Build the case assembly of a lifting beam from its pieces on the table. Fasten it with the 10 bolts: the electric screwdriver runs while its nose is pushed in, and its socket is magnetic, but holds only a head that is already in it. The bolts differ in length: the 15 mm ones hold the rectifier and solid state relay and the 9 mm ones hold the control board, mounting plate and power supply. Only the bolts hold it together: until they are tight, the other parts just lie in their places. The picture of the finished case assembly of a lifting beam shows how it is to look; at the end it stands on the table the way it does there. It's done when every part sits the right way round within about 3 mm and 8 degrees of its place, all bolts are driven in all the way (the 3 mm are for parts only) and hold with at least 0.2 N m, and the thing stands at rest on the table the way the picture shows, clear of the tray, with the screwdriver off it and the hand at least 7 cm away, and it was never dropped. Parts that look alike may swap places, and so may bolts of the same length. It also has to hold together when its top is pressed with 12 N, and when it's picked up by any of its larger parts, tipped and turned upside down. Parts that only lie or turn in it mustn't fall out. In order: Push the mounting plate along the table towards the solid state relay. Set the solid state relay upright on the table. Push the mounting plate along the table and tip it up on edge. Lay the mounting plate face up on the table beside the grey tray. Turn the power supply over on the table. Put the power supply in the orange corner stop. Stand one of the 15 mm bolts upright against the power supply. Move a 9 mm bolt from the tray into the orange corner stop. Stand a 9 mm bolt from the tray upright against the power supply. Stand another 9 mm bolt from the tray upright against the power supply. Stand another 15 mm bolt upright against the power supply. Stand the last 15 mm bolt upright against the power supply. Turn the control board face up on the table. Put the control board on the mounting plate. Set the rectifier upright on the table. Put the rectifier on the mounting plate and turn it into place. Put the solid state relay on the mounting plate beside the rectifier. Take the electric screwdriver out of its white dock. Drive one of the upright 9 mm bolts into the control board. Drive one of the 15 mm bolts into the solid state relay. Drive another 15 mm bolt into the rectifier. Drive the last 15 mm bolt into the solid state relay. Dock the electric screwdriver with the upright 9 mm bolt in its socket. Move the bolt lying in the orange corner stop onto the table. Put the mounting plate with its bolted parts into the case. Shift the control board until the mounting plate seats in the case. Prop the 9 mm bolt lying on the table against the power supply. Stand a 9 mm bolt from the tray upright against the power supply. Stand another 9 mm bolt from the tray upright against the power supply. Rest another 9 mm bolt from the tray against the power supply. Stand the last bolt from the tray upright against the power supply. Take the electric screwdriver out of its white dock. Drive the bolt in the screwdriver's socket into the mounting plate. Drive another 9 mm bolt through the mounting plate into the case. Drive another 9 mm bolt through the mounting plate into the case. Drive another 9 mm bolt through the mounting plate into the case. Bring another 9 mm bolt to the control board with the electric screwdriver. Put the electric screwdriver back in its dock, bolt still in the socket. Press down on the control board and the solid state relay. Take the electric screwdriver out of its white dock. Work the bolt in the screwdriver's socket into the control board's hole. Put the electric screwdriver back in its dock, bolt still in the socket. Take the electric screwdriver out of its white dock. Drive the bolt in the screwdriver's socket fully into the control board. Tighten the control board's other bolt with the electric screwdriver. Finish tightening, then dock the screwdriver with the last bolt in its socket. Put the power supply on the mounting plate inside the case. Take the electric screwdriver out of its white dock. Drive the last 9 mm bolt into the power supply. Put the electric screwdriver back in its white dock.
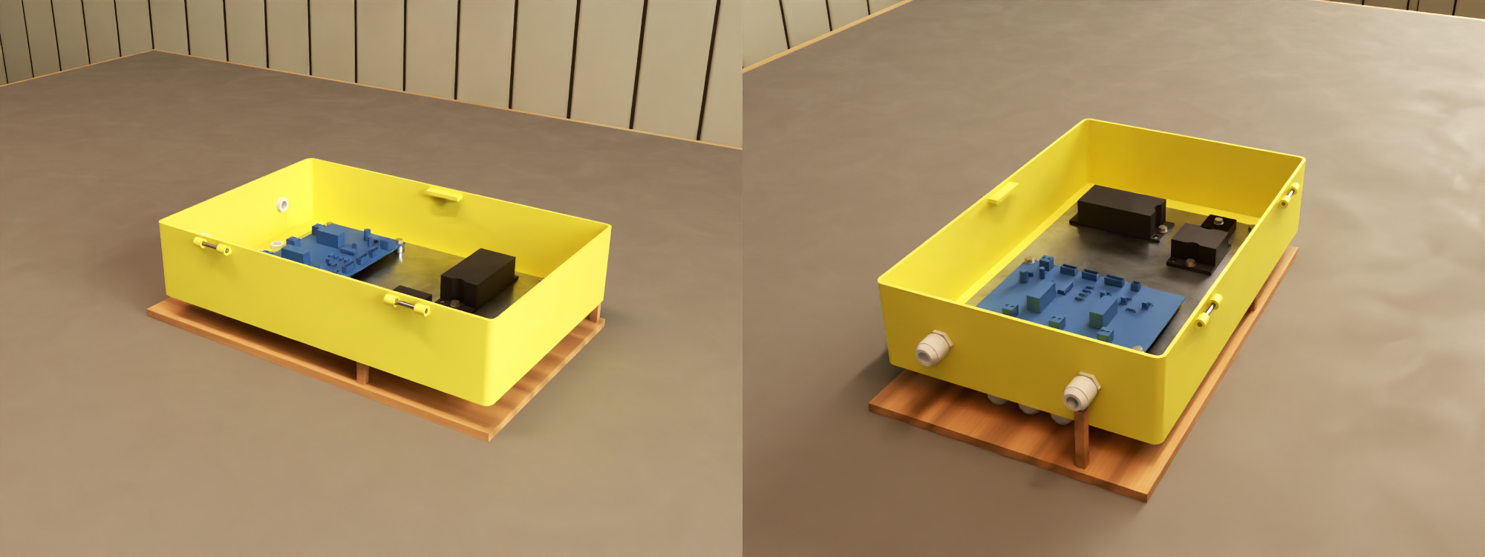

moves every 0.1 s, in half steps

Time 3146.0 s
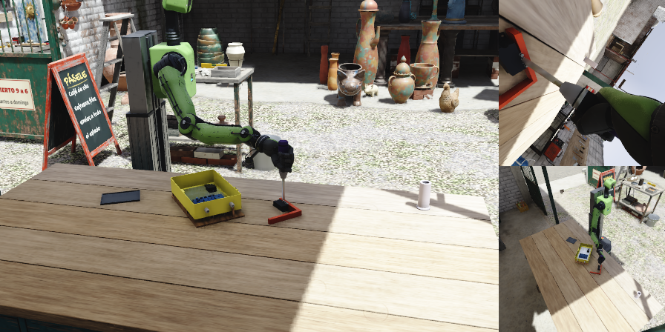C521 R528659660514514402598515516000t537565602i519535572m506534571r491530567e439646745

hold
hold
Rr499511484
hold
hold
hold
Rm501509485
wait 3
Rt498506497
hold
Rm500509485r500511484
hold
hold
R501500506t497507496
R502502510503498501500
R504504514r499511484
hold
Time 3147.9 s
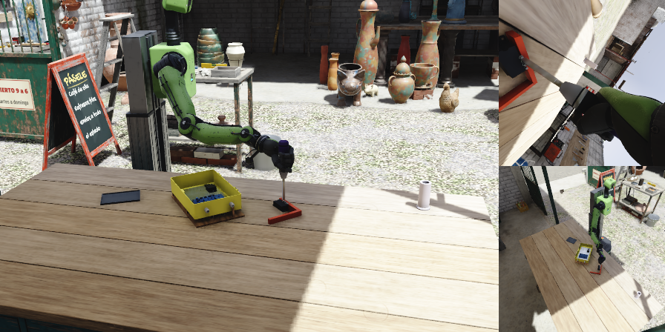C521 R528660661514514402597515516000t537565602i520535572m506534571r491530567e439647746

R502502508
R500504504m499509485
R500506504
Rt497507495
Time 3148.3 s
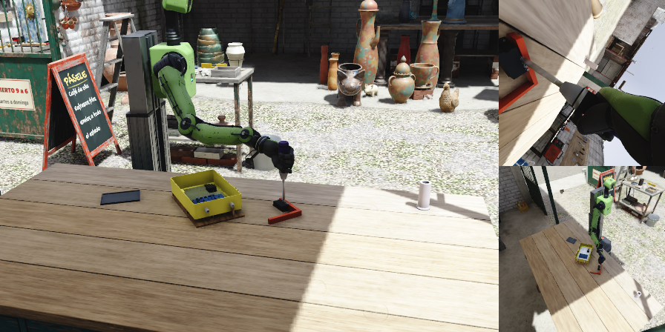C521 R528661661514514402597515516000t537565602i520535572m505534571r491530567e439647746

R501500506
hold
hold
hold
Rm500509485r498511484
Rt497506497
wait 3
Rr499511484
hold
hold
Rm501509485
hold
R502500504
hold
hold
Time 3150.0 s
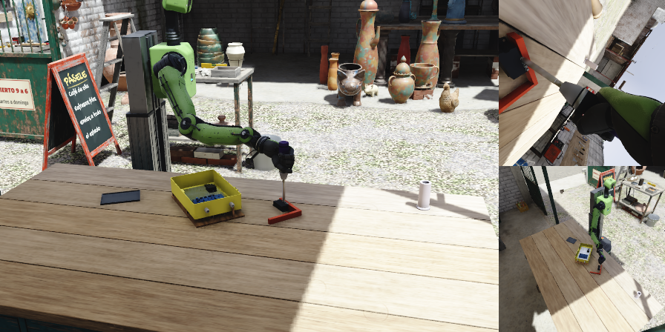C521 R528661661514514402597515516000t537565602i520535572m506534571r491530567e439647746

hold
Rm500509485r500511484
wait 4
Rr499511484
hold
hold
R500502504
R500504504m499509485
R500504504
R499502503
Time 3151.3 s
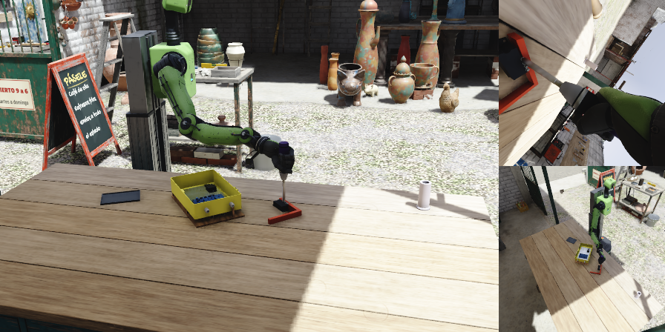C521 R528661661514514402597515517000t537565602i519535572m505534571r491530567e439647746

R500504500
R499504498
R501502497
Rm500509485
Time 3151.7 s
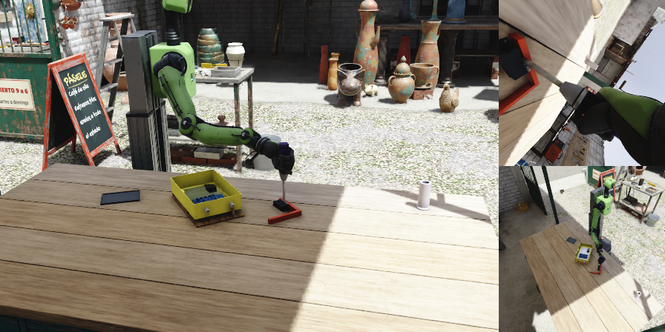C521 R528662660514515402598515516000t537565602i519535572m505534571r491530567e439647746

R500502500t497506497
R500504500r498511484
hold
R499504498
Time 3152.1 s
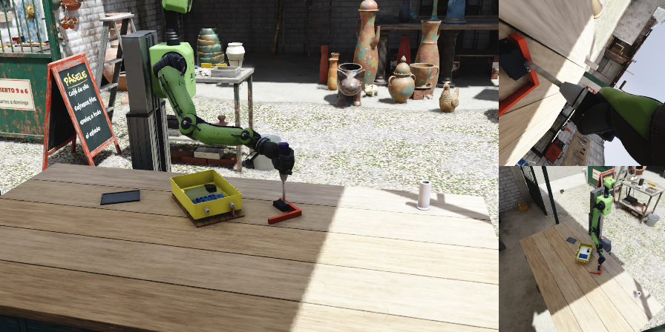C521 R528662661514515402597515516000t537565602i519534572m505534571r491530567e440647746

R499504498
R499504498r499511484
R500504500m501509485
R501502502500498500500
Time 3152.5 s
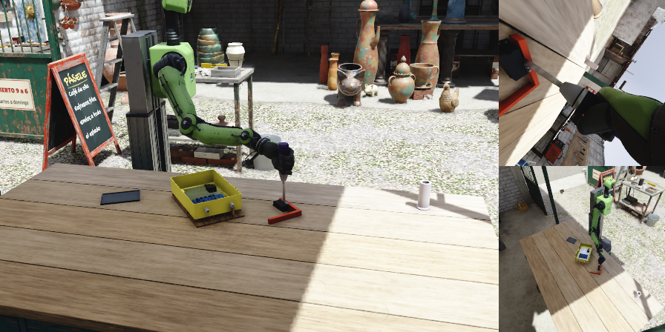C521 R528662661514515402597515516000t537565602i519534572m506534571r491530567e439647746

R502500504
R502500504
R502498504
R502494504r500511484
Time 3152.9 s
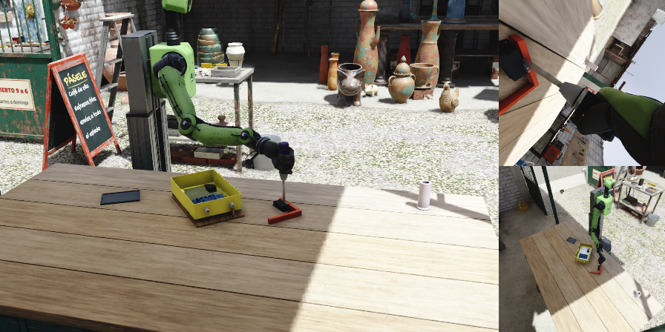C521 R529662661515514402597516517000t537565602i519534572m506534571r491530567e439647746

R499488503
R498482501502502499500
R499474503t497507496
R499472503502502499500m500509485
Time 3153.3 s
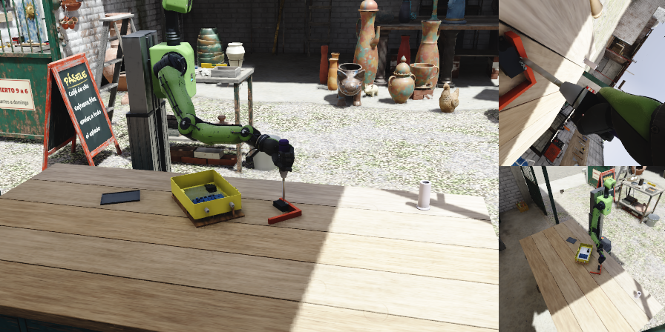C521 R528658661514514402598515516000t537565602i519535572m506534571r491530567e438647746

R499480503502502499500
Ri503511484
hold
hold
Rr499511484
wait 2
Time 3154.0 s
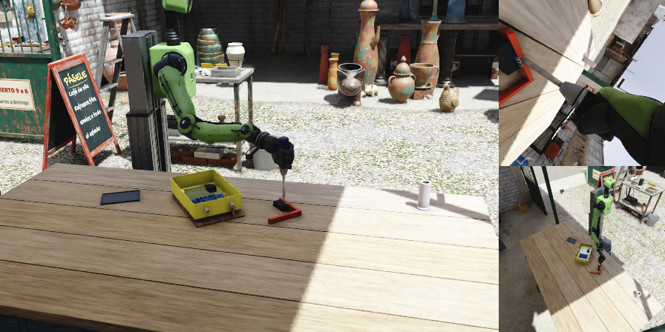C521 R528657661513514402598515515000t537565602i520535572m506534571r491530567e438646745

Rt497507495m499509485
hold
Ri502511483
hold
hold
hold
Rt497506497m500509485r498511484
hold
hold
hold
hold
Rr499511484
hold
hold
hold
hold
Rm501509485
hold
hold
hold
Rr500511484
hold
Rt498506497
Rm500509485
hold
hold
Rr499511484
Rt497506496
hold
Rm499509485
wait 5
Rr498511484
Rm500509485
hold
hold
hold
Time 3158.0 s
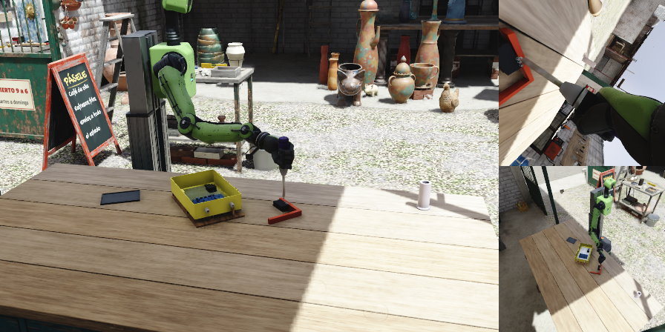C521 R528657661513514402598515515000t537565602i520535572m505534571r491530567e438646745

hold
Rr499511484
hold
hold
Rm501509485
hold
Ri502510482
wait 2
Rr500511484
R501496506m500509485
R501486506e501488502
R502472504e501474502
R502458504t497505497e501460502
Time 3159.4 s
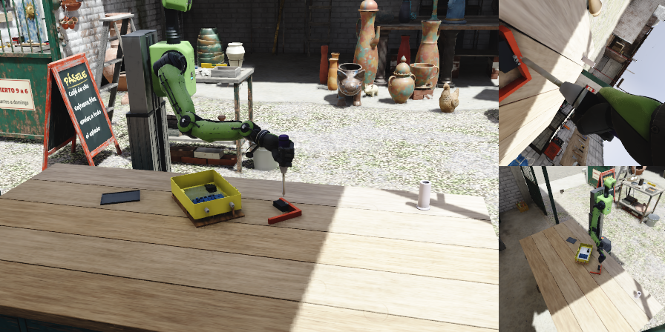C521 R528654661513514402598515515000t537565602i520534572m506534571r492530567e438644745

R500450504e501452502
R500440504e498440501
R500434504r499511484e498432501
R501428506e499424503
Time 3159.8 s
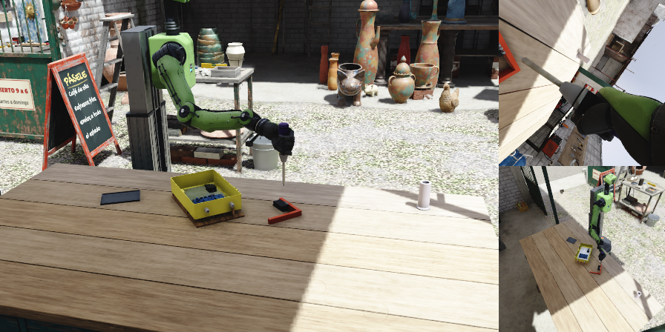C521 R528642661512514402598515514000t537565601i520534572m506534571r491530567e438633745

R501428506t497506497m499509485e500418504
R500432504e500412504
R500438504e499412507
R500448504e499416507
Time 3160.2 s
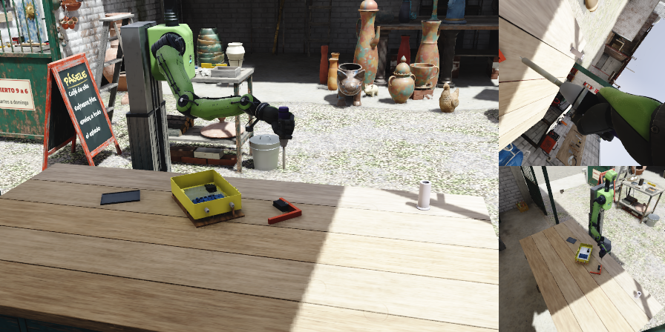C521 R528628661511513402598515513000t537565602i519534572m505534571r491530567e438622744

R500460504e500424509
R500474504e498436510
Ri502511483m500509485e497454508
Rr498511483
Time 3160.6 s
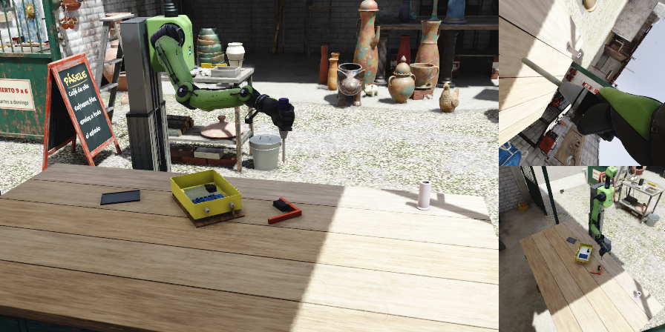C521 R528622661512514402598515514000t537565602i519535572m505534571r491530567e438613745

hold
hold
hold
hold
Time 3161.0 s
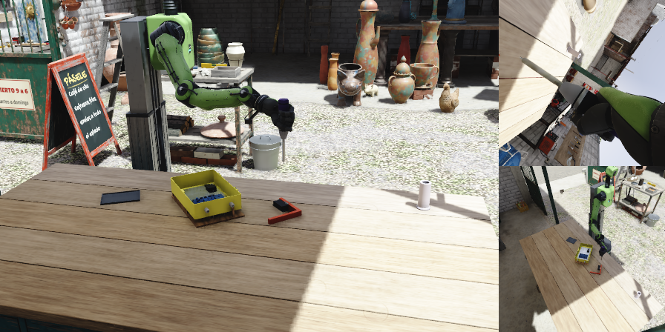C521 R528622661513514402598515515000t537565602i519535572m505534571r491530567e438613745

Ri503511483r499511484
R495498503 B500500494
R481498492502502499500 B500500483
R452500474503506501500m501509485 B500500468
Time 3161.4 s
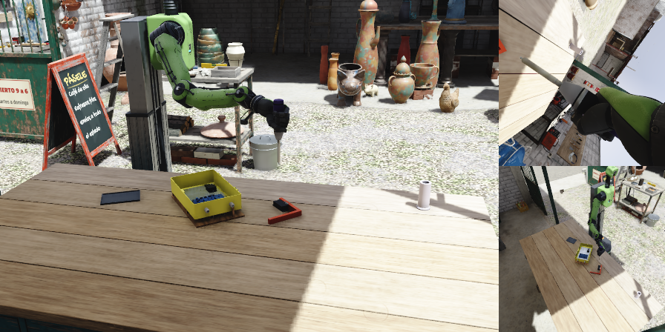C521 R520622655508514401598515511000t537565602i520535572m505534571r491530567e435612743

R427500462503510501500 B500500455
R414500459503510501500 B500500443
R416498467503510501500r499511484 B500500434
R426498475503508501500 B500500427
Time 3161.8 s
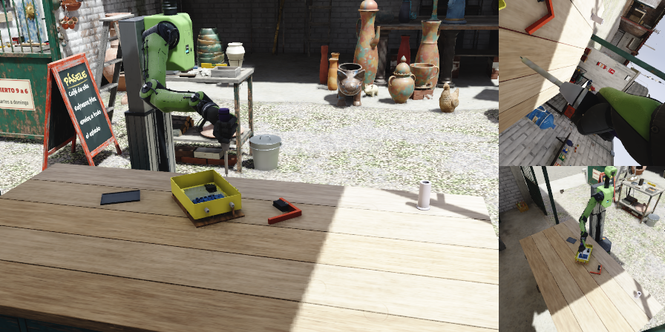C521 R467622631484514402598515486000t537565602i520535572m506534571r491530567e406609736

R440498484503508501500 B500500423
R455500493m500509485 B500500421
R471500500503504501500t497507496 B500500422
B500500424
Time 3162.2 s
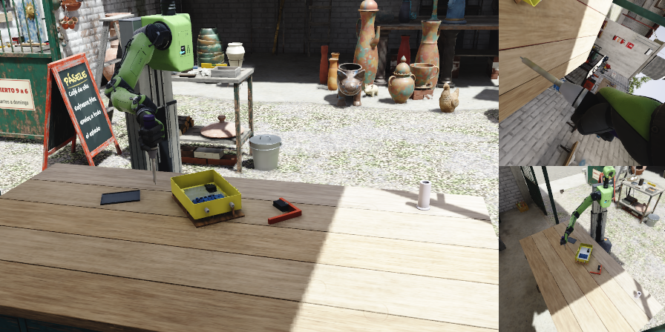C521 R406622621459515410591516462000t537565602i520535572m506534571r491530567e372606737

R508498507502500499500i502511483 B500500429
R528500507502496499500 B500500437
R546500505502494499500 B500500447
R566502500502492499500r499511485 B500500460
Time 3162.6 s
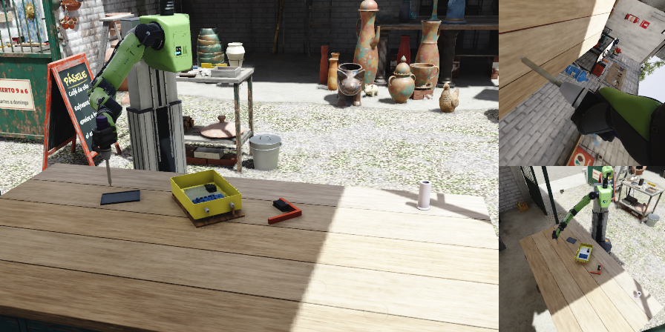C521 R372622623447514417584515449000t537565602i519535572m506534571r491529566e354608743

R583500498500490500500 B500500472
R598500496500488500500 B500500486
R601498494502488499500t497506497m499509485
R591498497502490499500
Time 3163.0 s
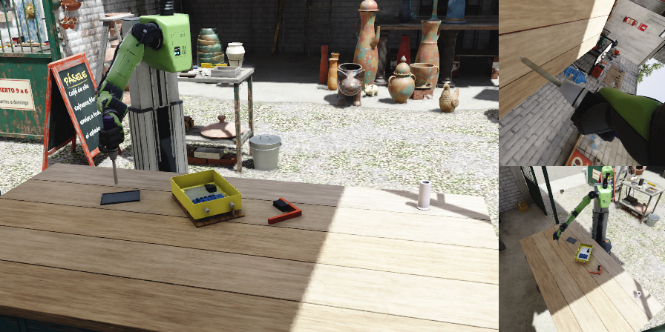C521 R382622622450514415586515452000t537565602i519535572m505534571r491529566e360612743

R564500501502492499500
R537500503
Rr499512486
Rm500509485
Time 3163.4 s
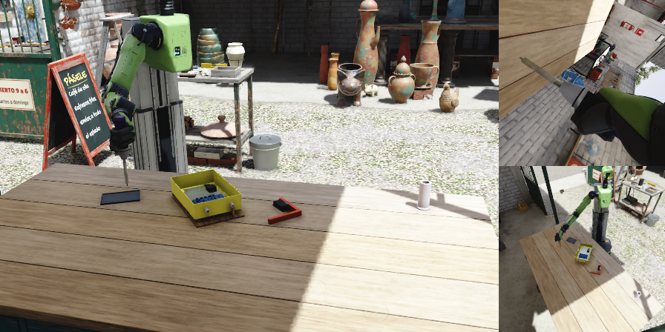C521 R389622621452514413587515454000t537565602i519535572m505534571r491529566e366612742

hold
R504500505
hold
hold
R501496502r499512487
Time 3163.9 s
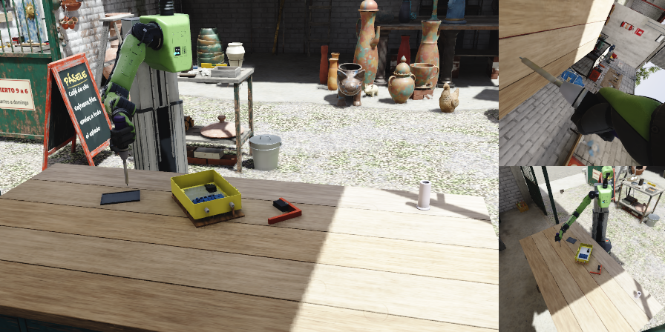C521 R389622622452514413587515454000t537565602i519535572m505534571r491529566e366613742

R501496502t497506496
R502492504m501509485
R504492503
R504492503
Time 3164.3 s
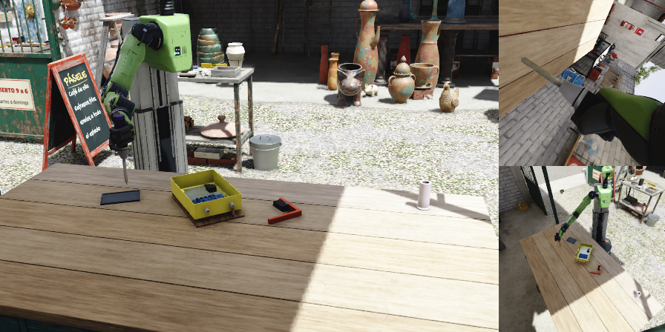C521 R388621621452514414587515454000t537565602i519535572m506534571r491529567e366612742

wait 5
Rm500509485
hold
R504500505
R509500509502498499500
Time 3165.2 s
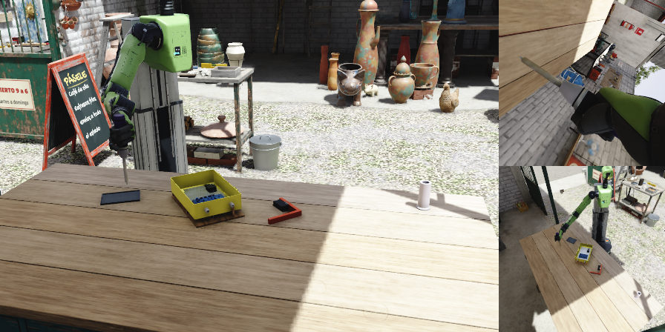C521 R389621621452514414587515454000t537566602i519535572m506534571r491529567e366612742

R525500521501494502500
R543498535500490504500r499512487
R560502551500486504500
R569502562502484504500t497505497
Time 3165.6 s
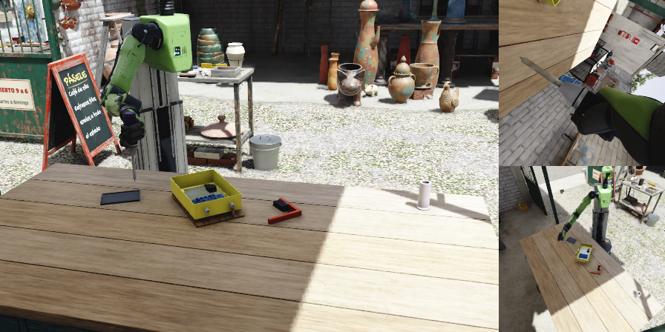C521 R398621629458511410590518460000t537566602i519535572m506534571r491530567e364616745

R574508573501482502500
R574508582501482502500
R569514589503480501500m499508485
R561516593503480501500
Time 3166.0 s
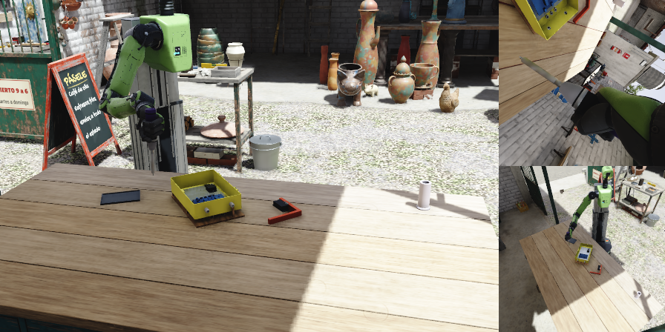C521 R412622645470511405594519472000t536565601i519535572m505534571r491530567e360622752

R556520595504480498500
R551524598504480498500r498512487
R546528598503478496500
R540534598505478496500i503511483
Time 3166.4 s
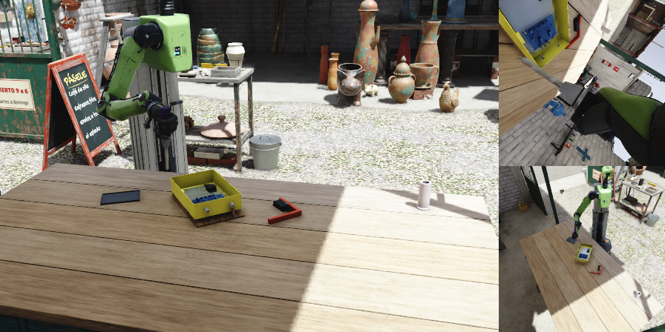C521 R422627664484512402597518486000t536565601i519535572m505534571r491530567e355628760

R535542598505478496500m500509485
R530552592505478496500
R524564575505480496500
R517570554503484496500r499512487
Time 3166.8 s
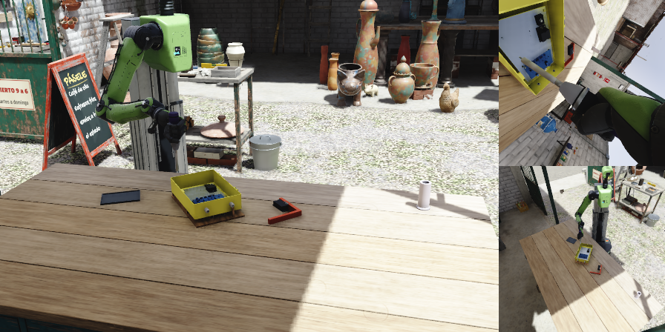C521 R429638680498514401599516500000t536565602i520535572m505534571r491530567e350634771

R507568530502488499500m501509485
R501560515502492499500
R497546508
R499534507
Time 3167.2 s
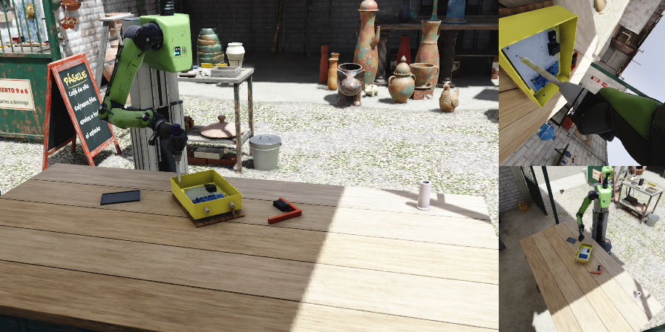C521 R430649682503514401599515505000t536565602i520535572m506534571r491530567e351637777

R499524507
R499518507
hold
hold
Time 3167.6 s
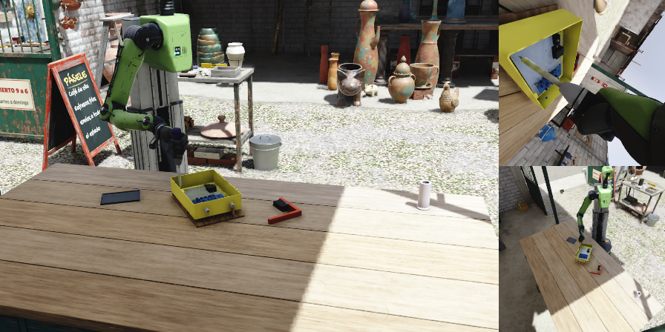C521 R430652682503514401599515505000t536565602i520535572m506534571r491530567e352638778

hold
hold
hold
Rm500508485
hold
hold
hold
Rt498505497
hold
hold
hold
hold
hold
hold
Rm499509485
hold
hold
hold
hold
hold
Ri502511483m500508485
hold
hold
hold
Rm501509485
hold
hold
hold
hold
hold
Rr499512487
Rt497506497
hold
hold
Rm500508485
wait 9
R497500504500498500500t497505497
R497504504
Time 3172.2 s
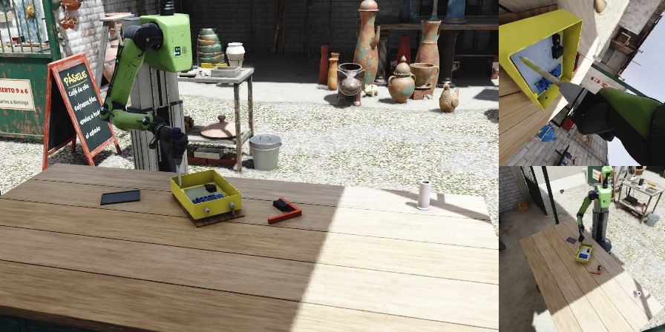C521 R430652682503514401599515505000t537565602i519535572m506534571r491530567e351638778

R495506504m499509485
R497504504502498499500
R497504504
R498506505
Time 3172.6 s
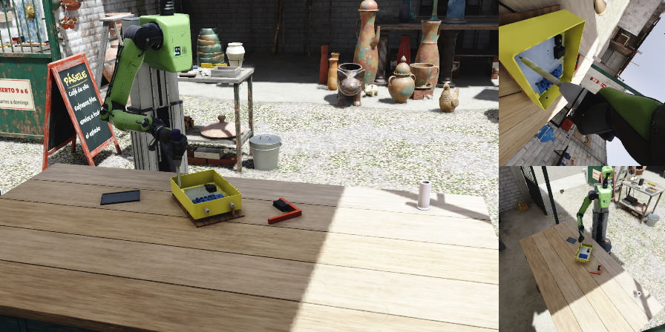C521 R429653682504513401599515506000t536565602i519535572m505534571r491530567e351638778

R498508505
R498508505
Rm500508485
R500502504
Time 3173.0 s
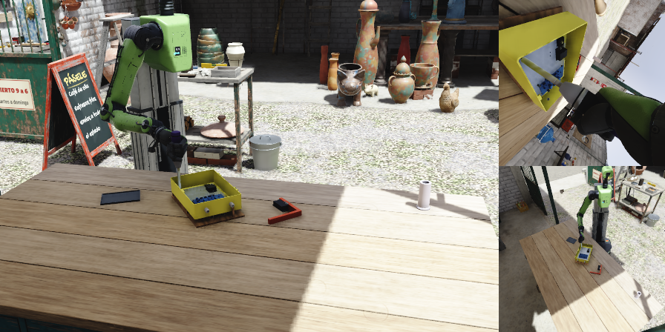C521 R429655682504513401599515506000t536565602i519535572m505534571r491530567e352639779

hold
Rm501509485
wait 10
R500496504m500508485
hold
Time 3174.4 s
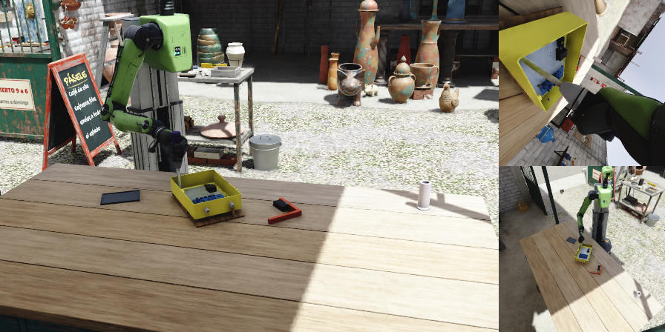C521 R429655682504513401599515506000t537565602i519535572m506534571r491530567e352639779

hold
hold
hold
hold
Ri503510483
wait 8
Rm499509485
R498500505r498512487
R498502505
hold
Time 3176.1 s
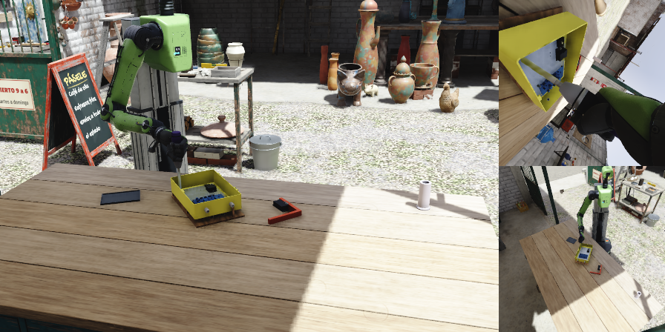C521 R429655682504513401599515506000t537565602i520535572m505534571r491530567e352639779

R500502504
R500502504m500509485
hold
R499500503
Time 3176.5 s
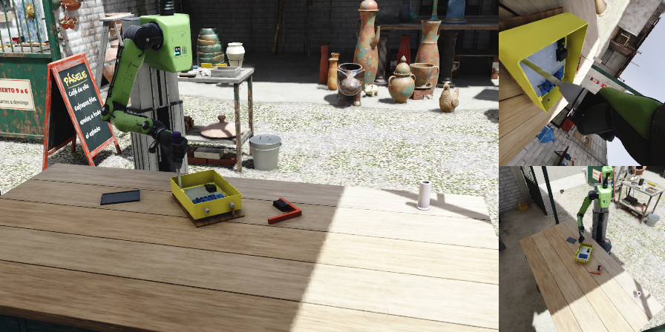C521 R430656682504513401599515506000t537565602i520535572m505534571r491530567e352639779

R499502503
Rm501508485
hold
R498500505
Rr499512488
hold
R499498503
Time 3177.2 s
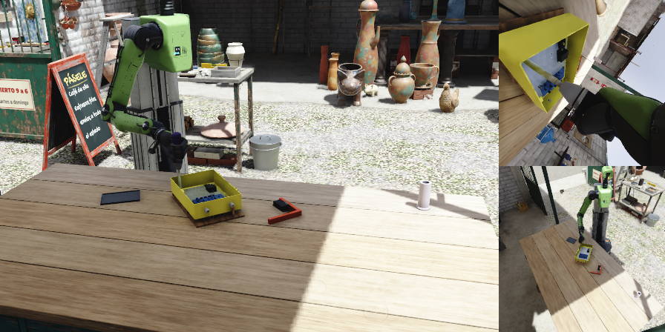C521 R430657682504513401599515506000t537565602i520535572m506534571r491530567e352639779

Rr499512487
hold
hold
hold
Ri502511483
Rm500509485
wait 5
R499502503
R498504501
R500504500t498506497
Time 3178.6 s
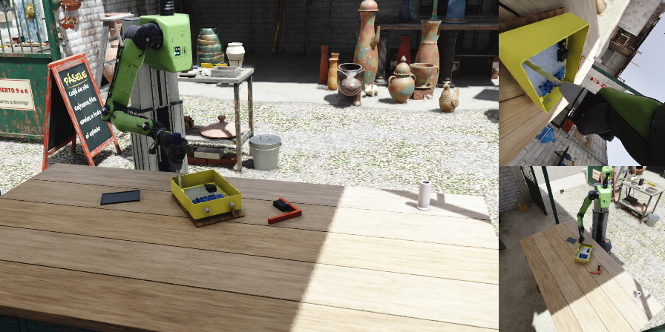C521 R430657682504513401599515506000t536565602i519535572m506534571r491530567e353639779

R500504500
R501506497
R500506496
R500506496
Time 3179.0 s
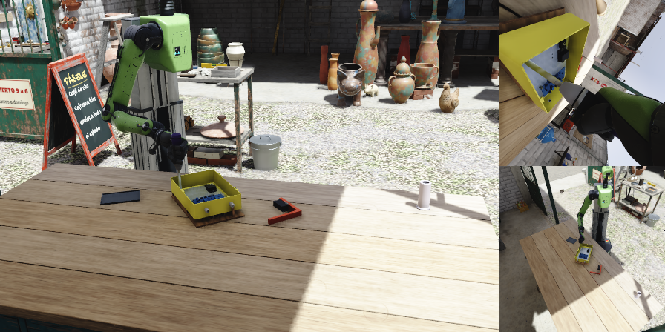C521 R429657682504514401599515506000t537565602i519535572m506534571r491530567e353639780

Rt497506496
Rr499511486
hold
hold
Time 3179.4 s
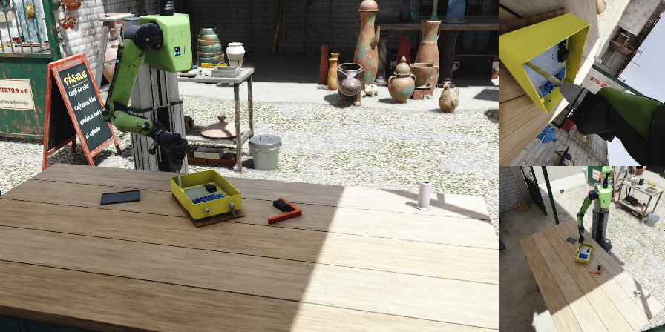C521 R429657682504514401599514506000t537565602i519535572m505534571r491529567e353639780

R502506495500500500500
hold
hold
hold
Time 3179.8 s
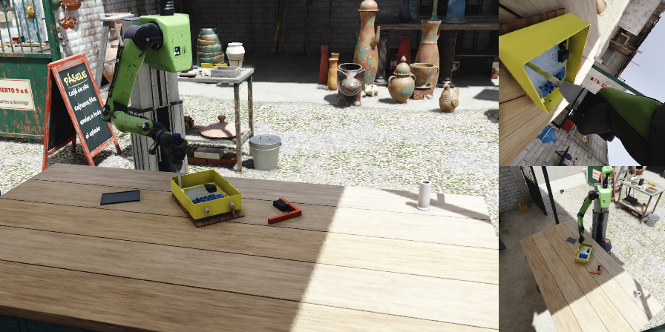C521 R429658682504514401599514506000t537565602i519535572m505534571r491529566e353640780

R501506493r499512487
R502506495
hold
hold
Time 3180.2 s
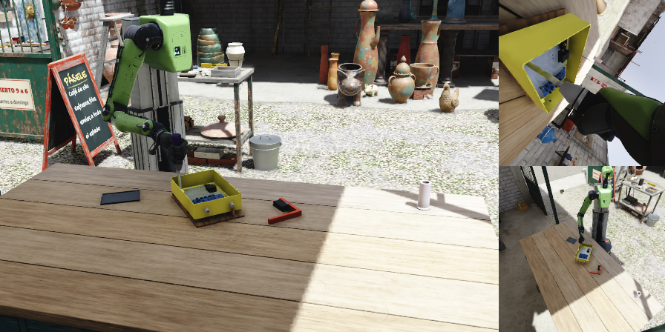C521 R429658682504514401599515506000t537565602i519535572m505534571r491529567e353640780

hold
hold
Rm500508485
R500506496
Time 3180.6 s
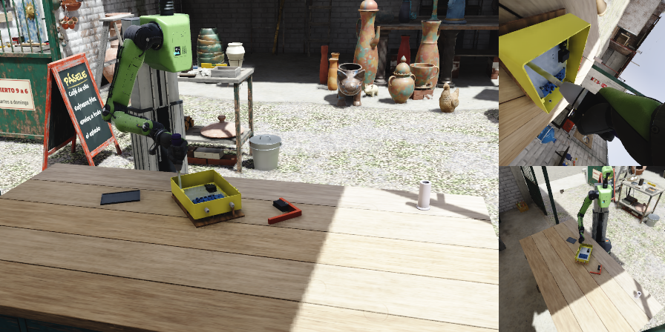C521 R429658682504514401599515506000t537565602i519535572m505534571r491529567e353640780

hold
hold
hold
R502504495i503510483
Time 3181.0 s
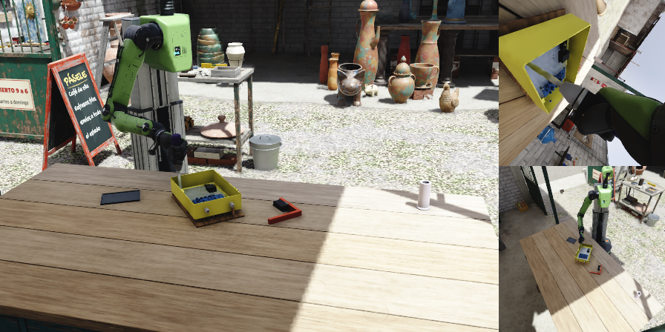C521 R429658682504514401599514506000t537565602i519535572m505534571r491529567e353640780

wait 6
Rr498512488
hold
hold
hold
Rr499512487
R500506496
